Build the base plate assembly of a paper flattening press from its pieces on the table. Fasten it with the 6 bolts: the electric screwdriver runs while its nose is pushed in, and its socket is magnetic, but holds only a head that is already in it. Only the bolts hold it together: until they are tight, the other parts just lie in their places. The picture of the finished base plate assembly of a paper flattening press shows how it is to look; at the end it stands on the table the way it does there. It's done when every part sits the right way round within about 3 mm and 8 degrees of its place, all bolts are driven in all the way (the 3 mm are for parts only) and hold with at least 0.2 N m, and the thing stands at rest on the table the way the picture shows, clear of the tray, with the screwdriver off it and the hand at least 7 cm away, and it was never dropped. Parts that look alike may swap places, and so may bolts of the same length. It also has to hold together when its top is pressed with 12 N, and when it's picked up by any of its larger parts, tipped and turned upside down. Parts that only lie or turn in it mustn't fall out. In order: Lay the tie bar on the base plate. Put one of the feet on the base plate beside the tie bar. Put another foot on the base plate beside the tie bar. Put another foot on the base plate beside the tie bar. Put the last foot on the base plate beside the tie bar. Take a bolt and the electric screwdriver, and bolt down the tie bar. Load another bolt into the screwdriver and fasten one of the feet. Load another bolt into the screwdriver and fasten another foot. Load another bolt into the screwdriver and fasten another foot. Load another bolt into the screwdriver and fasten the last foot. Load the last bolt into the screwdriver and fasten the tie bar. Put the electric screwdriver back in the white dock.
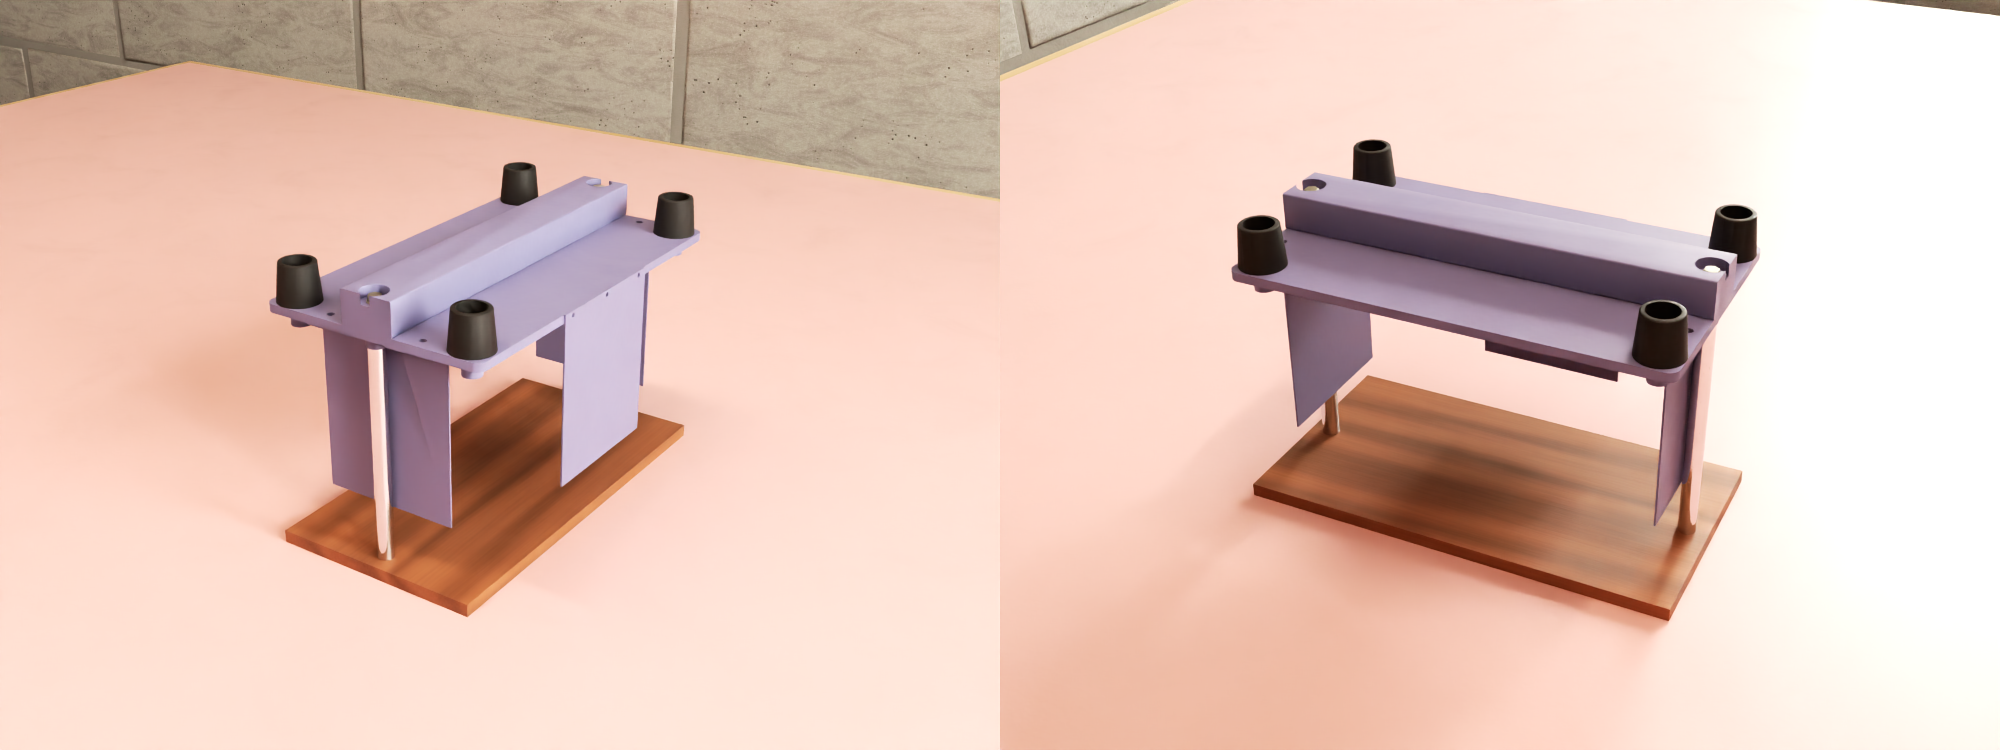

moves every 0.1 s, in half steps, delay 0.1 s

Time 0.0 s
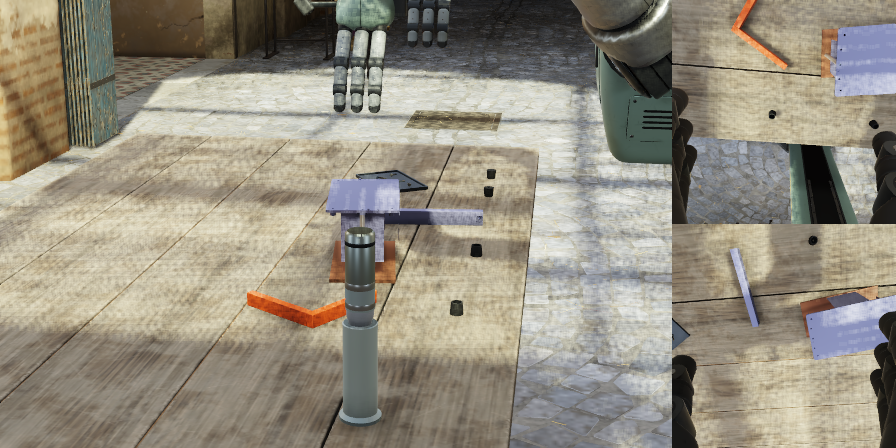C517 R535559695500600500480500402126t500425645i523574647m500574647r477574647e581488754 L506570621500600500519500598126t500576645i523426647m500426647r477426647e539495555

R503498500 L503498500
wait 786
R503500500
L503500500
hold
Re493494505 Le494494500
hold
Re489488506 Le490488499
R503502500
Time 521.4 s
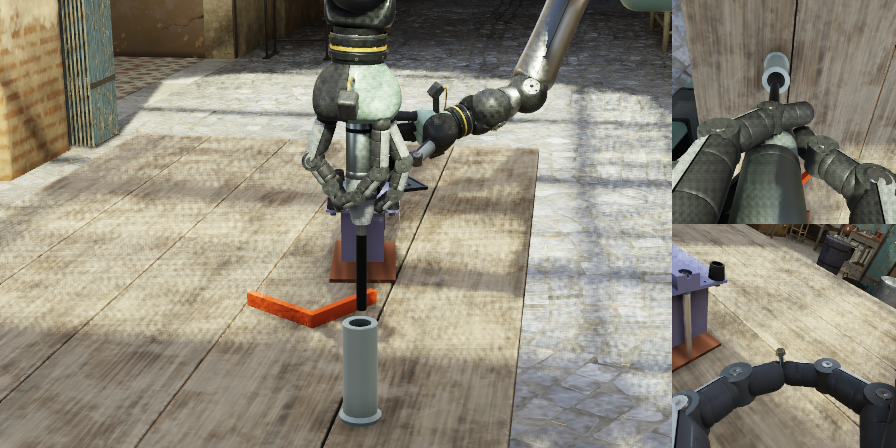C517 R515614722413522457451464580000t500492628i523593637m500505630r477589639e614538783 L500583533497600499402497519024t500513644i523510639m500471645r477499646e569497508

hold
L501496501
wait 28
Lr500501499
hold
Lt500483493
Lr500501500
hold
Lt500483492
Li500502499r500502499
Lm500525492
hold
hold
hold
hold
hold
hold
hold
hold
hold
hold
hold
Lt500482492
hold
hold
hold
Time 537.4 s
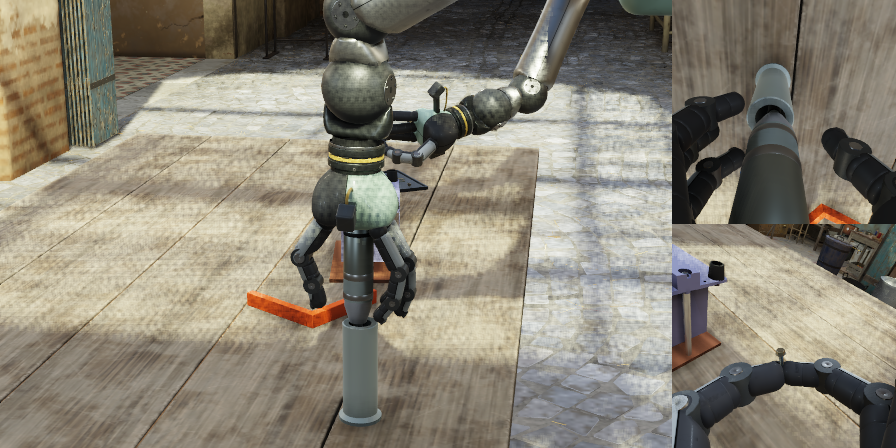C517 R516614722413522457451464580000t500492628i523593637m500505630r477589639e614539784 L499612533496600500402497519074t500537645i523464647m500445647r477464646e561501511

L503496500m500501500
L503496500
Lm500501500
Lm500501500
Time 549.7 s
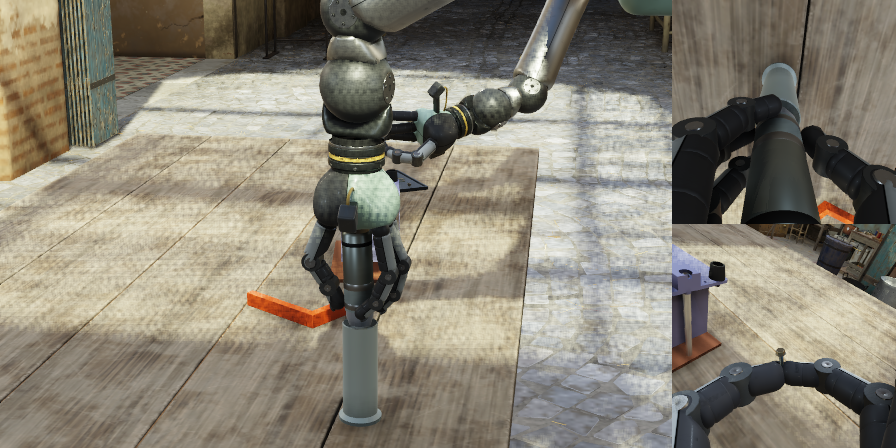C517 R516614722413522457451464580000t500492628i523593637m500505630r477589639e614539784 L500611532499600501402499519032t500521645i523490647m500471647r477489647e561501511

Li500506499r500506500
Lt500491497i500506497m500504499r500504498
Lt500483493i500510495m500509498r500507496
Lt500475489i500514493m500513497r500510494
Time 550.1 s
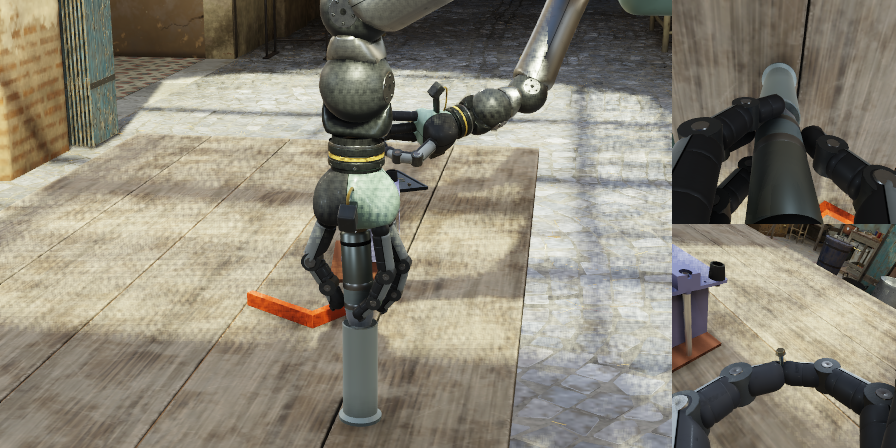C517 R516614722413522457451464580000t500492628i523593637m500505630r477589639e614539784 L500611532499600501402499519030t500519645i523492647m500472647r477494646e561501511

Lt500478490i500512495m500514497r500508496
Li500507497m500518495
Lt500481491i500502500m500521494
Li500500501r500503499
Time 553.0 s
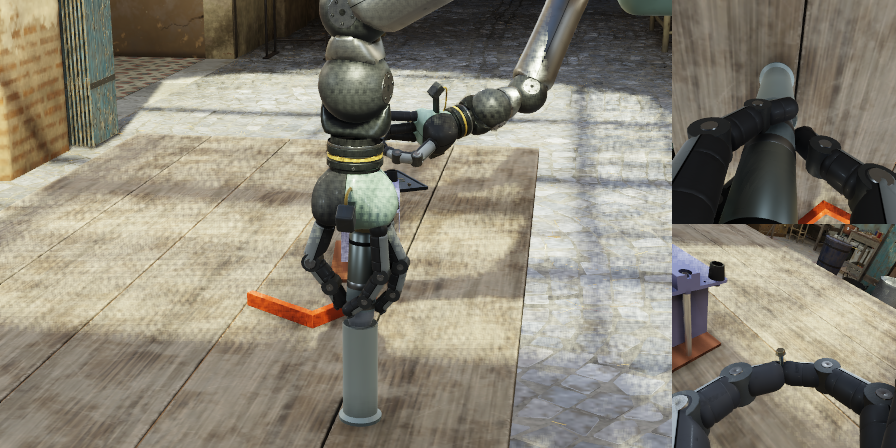C517 R515614722413522457451464580000t500492628i523593637m500505630r477589639e614539784 L500611532499600502402498519027t500514644i523499645m500470646r477499644e561501511

Li500498501
hold
hold
hold
hold
Li500497501m500523492
hold
hold
Lr500501500
Lr500501500
Lr500500499
Li500497502r500500499
Lr500499500
Lr500500501
hold
hold
hold
hold
hold
hold
hold
hold
Li500497501
hold
hold
hold
hold
hold
Li500496502
hold
Lr500499500
hold
Li500497501
hold
hold
hold
hold
hold
hold
Li500496502r500499501
hold
hold
L506498500
Li500497501
hold
hold
hold
hold
hold
hold
hold
Li500496502
hold
hold
Li500497501
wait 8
Lt500483492m500521493
Lt500492497i500499501m500510498
Lt500501500i500499500m500500501
Lm500499500r500499500
Li500498500
Lt500500499i500497500m500499499r500498500
Lt500501500i500496501m500498500r500496501
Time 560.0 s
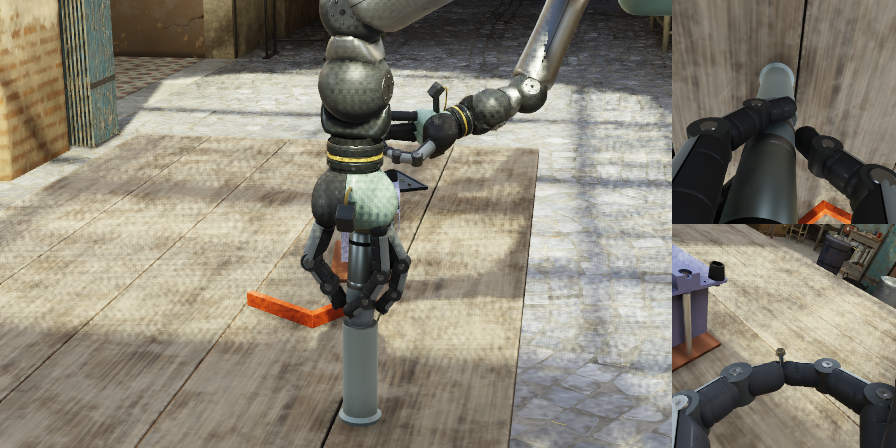C517 R515614722413522457451464580000t500492628i523593637m500505630r477589639e614539784 L500611532499600502402498519031t500516644i523499645m500467647r477499645e561501511

Lt500506500i500490501m500494500r500490501
Lt500512500i500482501m500490500r500482501
Lt500514501i500477501m500486500r500473501
Lt500514501i500469501m500486500r500467500
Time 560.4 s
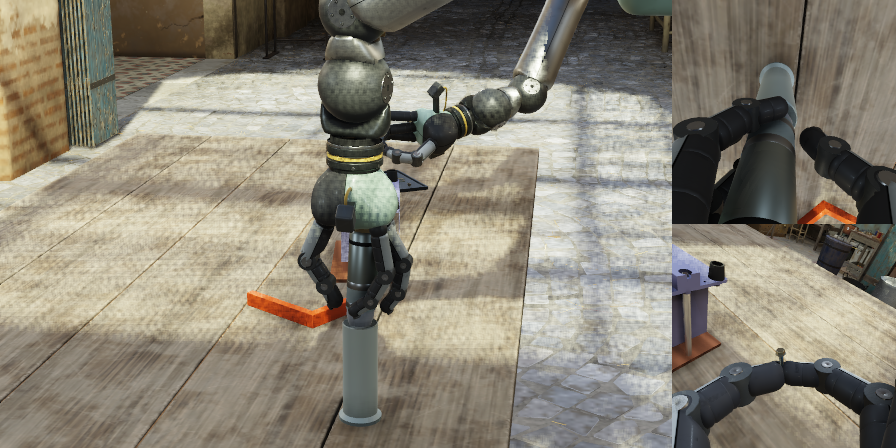C517 R515614722413522457451464580000t500492628i523593637m500505630r477589639e614539784 L500611532499600502402499519049t500525644i523486645m500458647r477483645e561501511

Lt500513501i500466499m500489500r500472500
Li500484500m500495500r500488500
Lt500505500i500497501m500499500r500499501
Li500505501m500501500r500504501
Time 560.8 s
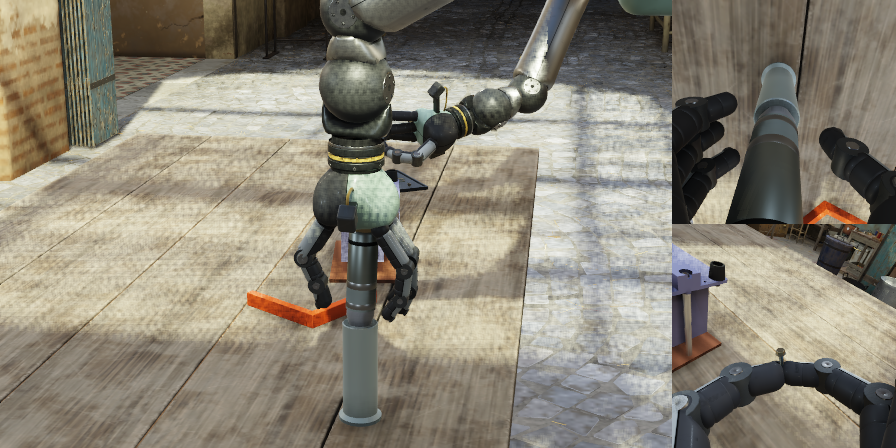C517 R516614722413522457451464580000t500492628i523593637m500505630r477589639e614539784 L500611532499600501402499519070t500537645i523460646m500449647r477460646e561501511

Lm500502500
Lm500503500
Lm500503500r500501500
Lm500503500
Lm500503500
Lm500503500
Lm500504500
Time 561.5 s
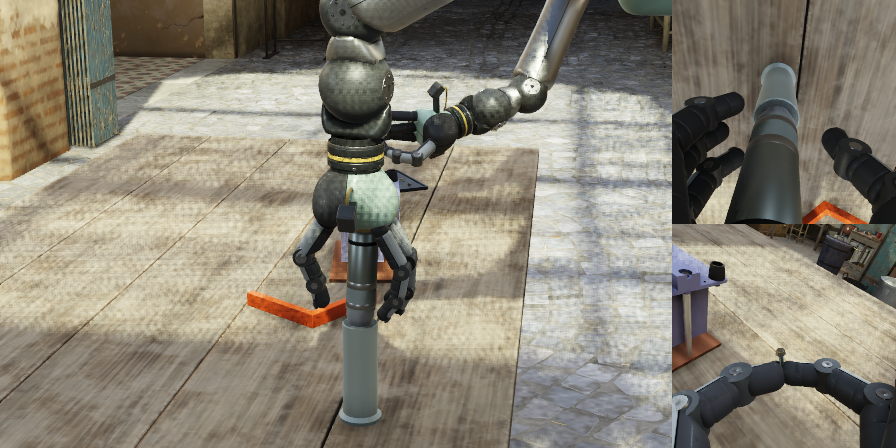C517 R515614722413522457451464580000t500492628i523593637m500505630r477589639e614539784 L500611532499600501402499519066t500537645i523464647m500454647r477464647e561501511

hold
Lm500503500
Lm500503500
Lm500503500
Lm500504500
hold
Lm500503500
Lm500503500
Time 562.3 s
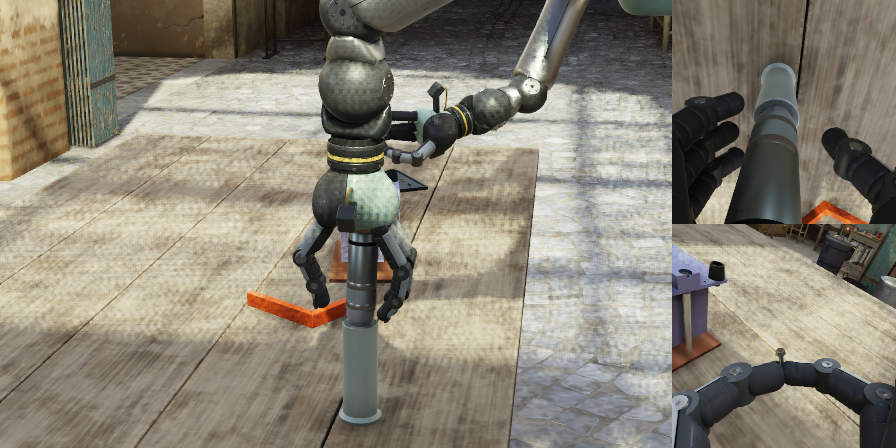C517 R515614722413522457451464580000t500492628i523593637m500505630r477589639e614539784 L500611532499600501402499519059t500537645i523464647m500461647r477464647e561501511

Lm500504500
Lm500503500
hold
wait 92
L506498500496500502500
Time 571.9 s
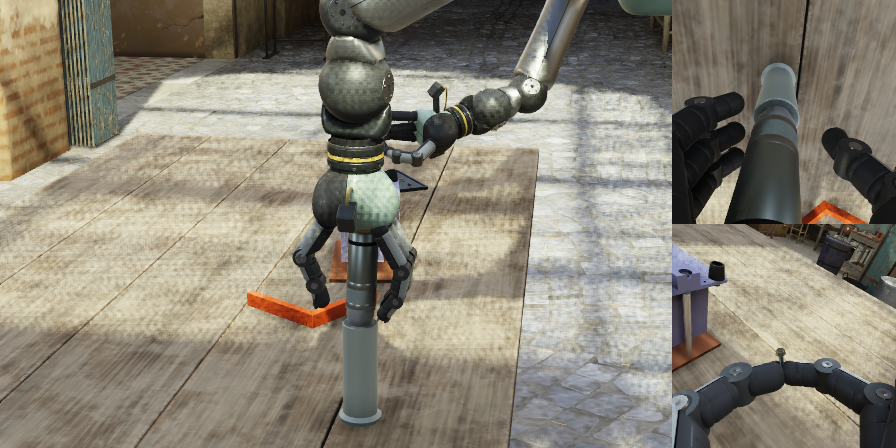C517 R515614722413522457451464580000t500492628i523593637m500505630r477589639e614539784 L500611532499600501402499519056t500537645i523464647m500464647r477464647e561501511

L508500500492500503500
L508502500493500505500
L508502500493500505500
L506504500
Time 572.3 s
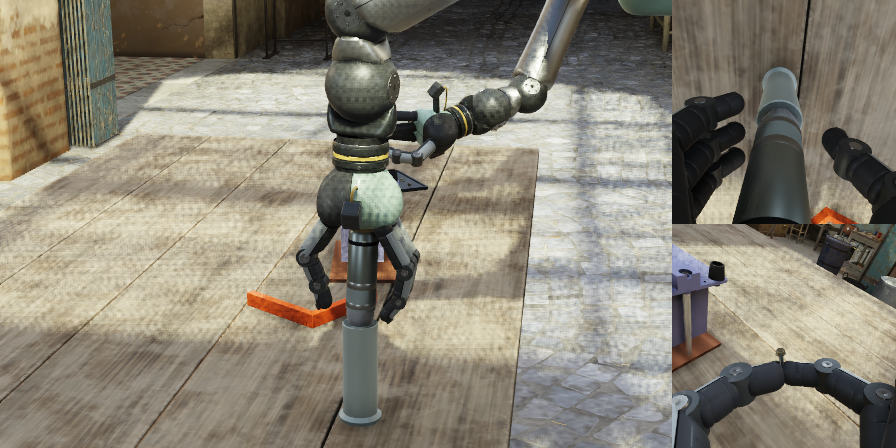C517 R515614722413522457451464580000t500492628i523593637m500505630r477589639e614539784 L501612532497600497402497519056t500537645i523464647m500464647r477464647e562501510

L503504500
L503504500e500508500
L503502500
L503500500
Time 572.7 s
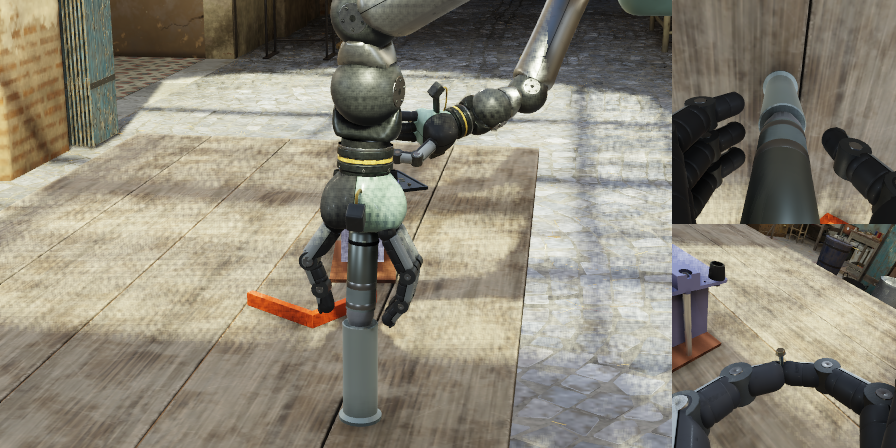C517 R515615722413522457451464580000t500492628i523593637m500505630r477589639e614539784 L502613532496600496402497519056t500537645i523464647m500464647r477464647e563502510

L500500500
L501502501
L501502501
L503502500
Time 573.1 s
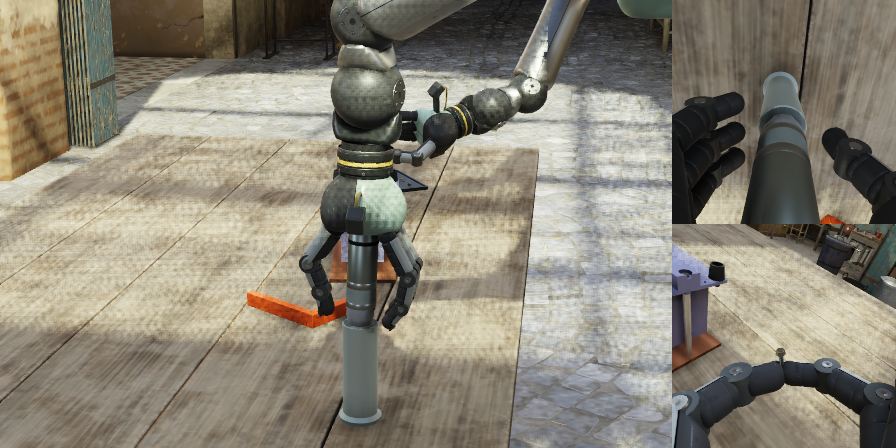C517 R515614722413522457451464580000t500492628i523593637m500505630r477589639e614539784 L501614532496600496402497519056t500537645i523464647m500464647r477464647e562502510

L503502500
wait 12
Lt500499500m500501500
Lt500496500i500504500m500504500r500504500
Lt500495500i500505500m500505500r500505500
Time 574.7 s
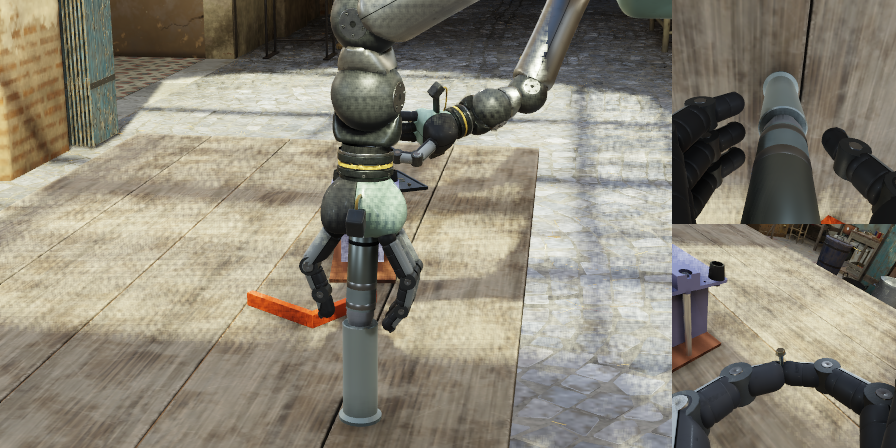C517 R516614722413522457451464580000t500492628i523593637m500505630r477589639e614539784 L501614532496600496402497519055t500537645i523464647m500464647r477464647e562502510

Lt500495500i500505500m500505500r500505500
Lt500495500i500505500m500505500r500505500
Lt500495500i500505500m500506500r500505500
Lt500495500i500505500m500506500r500505500
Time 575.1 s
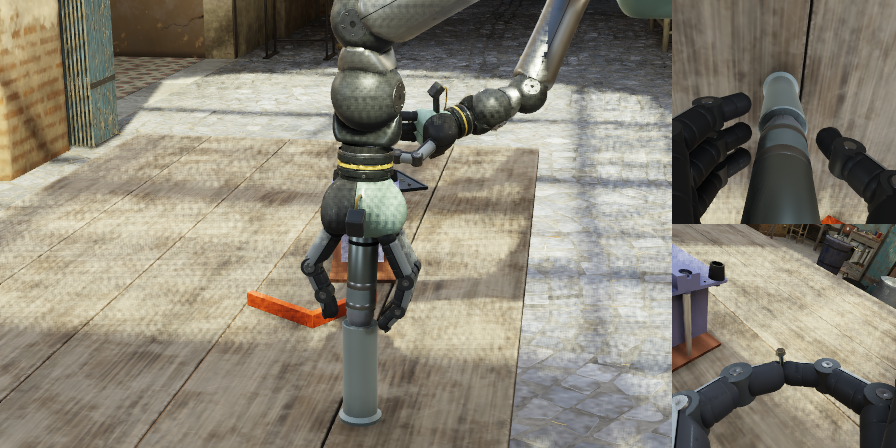C517 R516614722413522457451464580000t500492628i523593637m500505630r477589639e614539784 L501614532496600496402497519044t500532645i523470647m500470647r477469647e562502510

Lt500495500i500505500m500506500r500505500
Lt500494500i500505500m500506500r500505500
Lt500495500i500505500m500506500r500505500
Lt500495500i500505500m500506500r500505500
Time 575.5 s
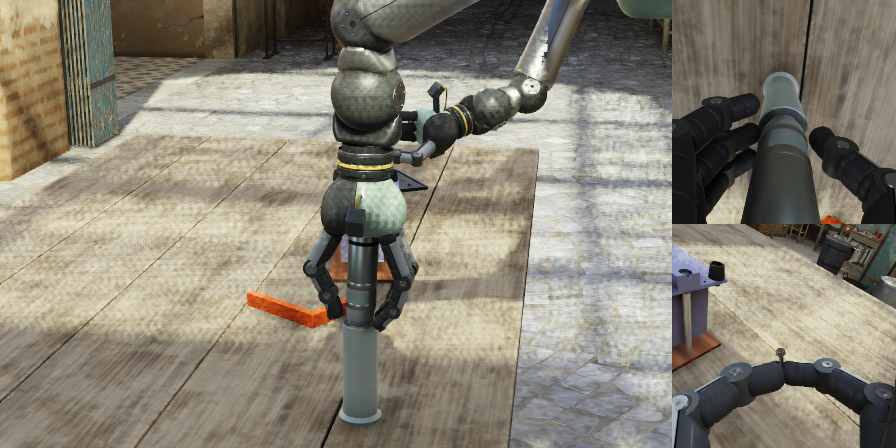C517 R516614722413522457451464580000t500492628i523593637m500505630r477589639e614539784 L501614532496600496402497519031t500526645i523476647m500477647r477475647e562502510

Lt500495500i500505500m500501500r500505500
Lt500497500i500505500r500505500
Lt500500499i500505500m500500499r500505500
Li500505500r500505500
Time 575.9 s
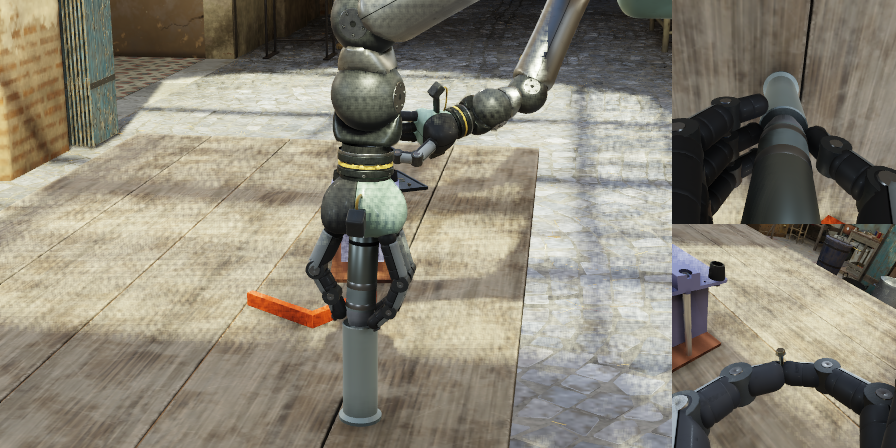C517 R516614722413522457451464580000t500492628i523593637m500505630r477589639e614539784 L501614532496600496402497519028t500523645i523481647m500477647r477481647e562502510

Li500505500r500505500
Li500505500r500505500
Li500505500r500505500
Lt500501500i500505500r500505500
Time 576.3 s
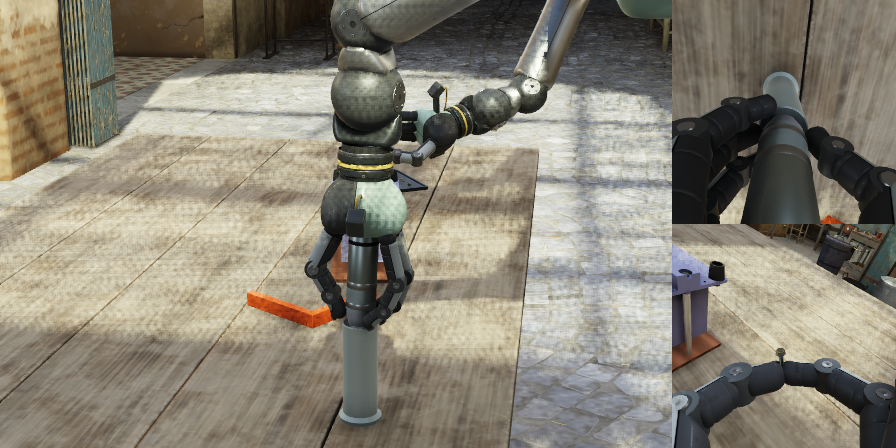C517 R516614722413522457451464580000t500492628i523593637m500505630r477589639e614539784 L501614532496600496402497519029t500524645i523487647m500477647r477487647e562502510

Li500505500r500505500
Li500505500r500505500
Li500505500r500506500
Lt500495499i500502499m500504499r500503498
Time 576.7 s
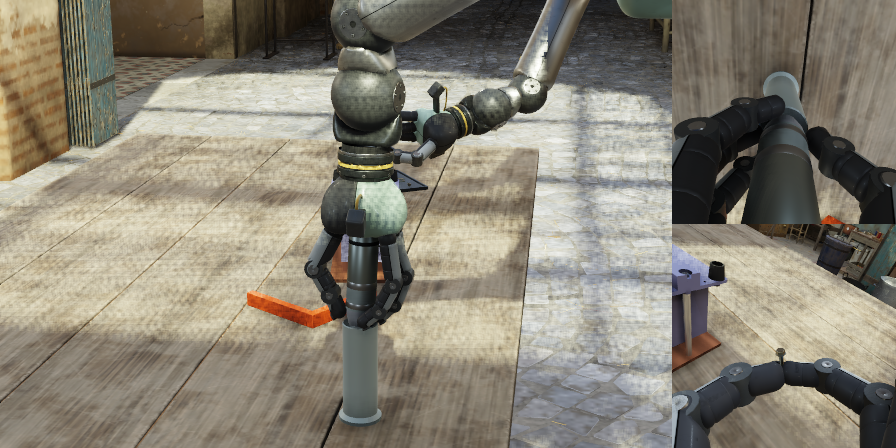C517 R516614722413522457451464580000t500492628i523593637m500505630r477589639e614539784 L502614532496600496402497519030t500525645i523493647m500477647r477491647e562502510

L500500500499500501500t500485496i500506497m500509498r500508496
Lt500477491i500510495m500513496r500512494
Lm500513496r500514494
Lt500479491m500515495r500515493
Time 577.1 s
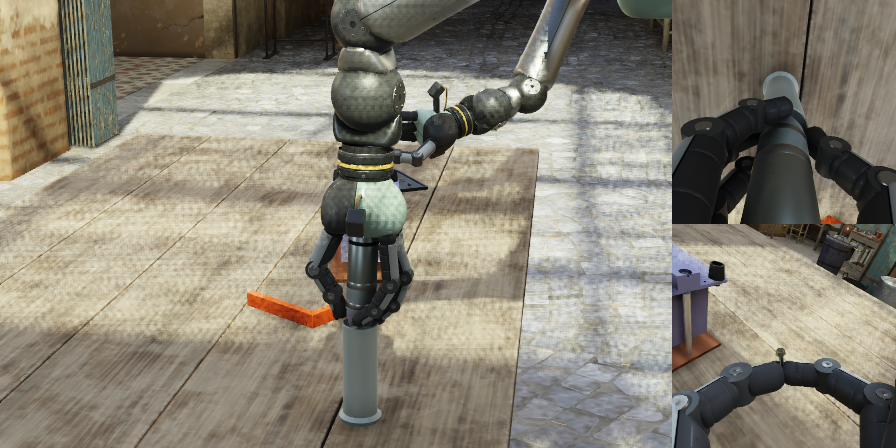C517 R516614722413522457451464580000t500492628i523593637m500505630r477589639e614539784 L501614532496600496402497520025t500521644i523500644m500478647r477492647e562502510

Li500501500m500516495
Lr500515493
hold
hold
hold
hold
hold
Li500499500
hold
hold
hold
hold
hold
hold
Li500499501m500517495
hold
hold
hold
hold
Lm500517494
hold
Lt500479491
hold
hold
hold
Li500498501
hold
hold
hold
hold
hold
hold
hold
hold
hold
hold
hold
Li500497502
hold
hold
Li500499501
hold
hold
hold
hold
hold
Li500500499
hold
hold
Li500499501
Lm500518494
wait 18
Lm500518493r500514494
hold
hold
hold
hold
hold
hold
hold
hold
Li500500499
hold
hold
Li500499501
hold
